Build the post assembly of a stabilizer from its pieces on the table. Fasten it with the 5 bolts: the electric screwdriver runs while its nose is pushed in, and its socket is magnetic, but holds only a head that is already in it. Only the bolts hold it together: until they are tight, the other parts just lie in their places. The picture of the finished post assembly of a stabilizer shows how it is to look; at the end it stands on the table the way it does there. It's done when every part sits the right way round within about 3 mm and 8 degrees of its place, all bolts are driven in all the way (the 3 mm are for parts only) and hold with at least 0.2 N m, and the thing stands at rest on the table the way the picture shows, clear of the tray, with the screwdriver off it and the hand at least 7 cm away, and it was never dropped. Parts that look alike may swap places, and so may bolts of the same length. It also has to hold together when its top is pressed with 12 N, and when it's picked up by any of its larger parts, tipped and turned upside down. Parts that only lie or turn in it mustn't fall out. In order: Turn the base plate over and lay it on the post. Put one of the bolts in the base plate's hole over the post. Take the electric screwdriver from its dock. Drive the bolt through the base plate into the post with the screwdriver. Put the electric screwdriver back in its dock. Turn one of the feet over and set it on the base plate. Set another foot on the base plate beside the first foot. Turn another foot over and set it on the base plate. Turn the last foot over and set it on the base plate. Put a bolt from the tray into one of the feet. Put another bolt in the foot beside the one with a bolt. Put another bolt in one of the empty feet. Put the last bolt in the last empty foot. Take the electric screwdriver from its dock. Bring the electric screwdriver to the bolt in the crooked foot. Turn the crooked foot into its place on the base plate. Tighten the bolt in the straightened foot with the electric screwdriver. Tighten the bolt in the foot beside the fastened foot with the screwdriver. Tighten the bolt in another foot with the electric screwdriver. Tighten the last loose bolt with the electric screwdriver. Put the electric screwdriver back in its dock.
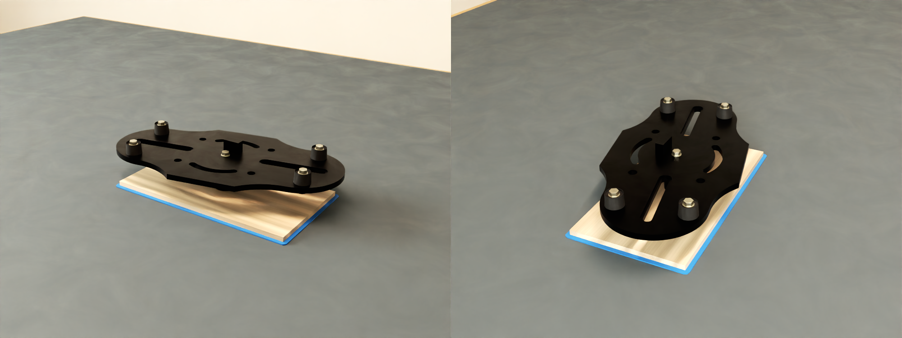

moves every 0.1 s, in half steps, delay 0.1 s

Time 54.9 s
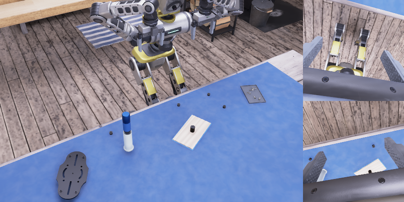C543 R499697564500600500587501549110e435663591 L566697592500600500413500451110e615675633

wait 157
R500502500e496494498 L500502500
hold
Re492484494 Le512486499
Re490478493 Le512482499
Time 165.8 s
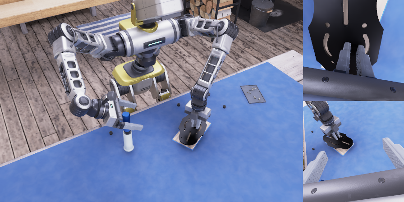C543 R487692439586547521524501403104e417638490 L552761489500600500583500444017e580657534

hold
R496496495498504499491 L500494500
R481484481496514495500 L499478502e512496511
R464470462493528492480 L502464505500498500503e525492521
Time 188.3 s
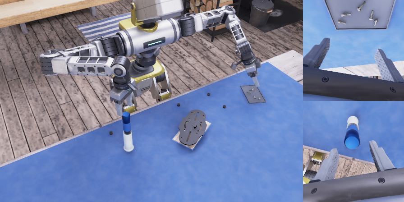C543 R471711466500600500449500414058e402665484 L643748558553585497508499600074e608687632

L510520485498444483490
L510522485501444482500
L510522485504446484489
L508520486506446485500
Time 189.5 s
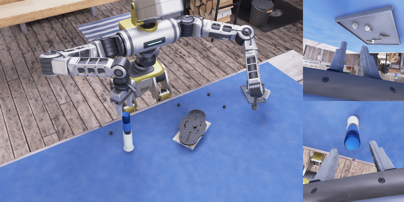C543 R471711466500600500449500414058e402665485 L648762550540561568414499551026e616690574

L502520496504490497500
hold
L502502501498500499503
L502500501
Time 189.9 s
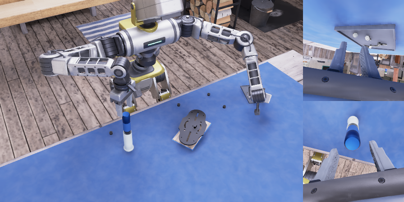C543 R471711466500600500449500414058e402665485 L648764550539560570412500548029e615692571

L502500501500500500495
hold
L500500500
hold
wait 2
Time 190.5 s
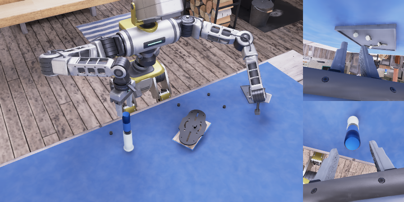C543 R471711466500600500449500414058e402665485 L648764549539560570413500549024e615692571

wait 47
L500500500500500500490
L501506498500498500500
L499516497500494500489
L499520497
L501518498500498500500
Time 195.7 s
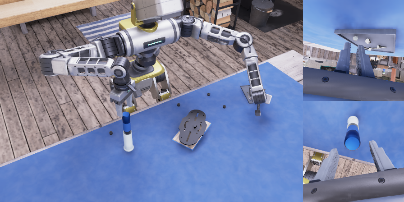C543 R471711466500600500449500414058e402665485 L648767549537560571411500546013e614694569

L501512498
L500510500
L500506500
hold
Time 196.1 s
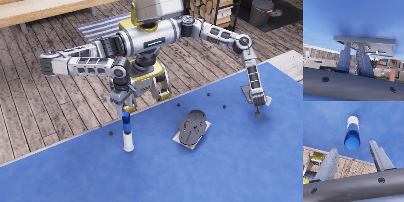C543 R471711466500600500449500414058e402665485 L648769549536560571411500546013e613695568

hold
L499500497500500500487
hold
L500500500
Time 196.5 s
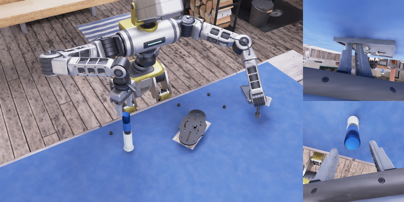C543 R471711466500600500449500414058e402665485 L648769549537560571411500546008e613695568

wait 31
L500496500
L500486500
L497474496
L484466484493500505500
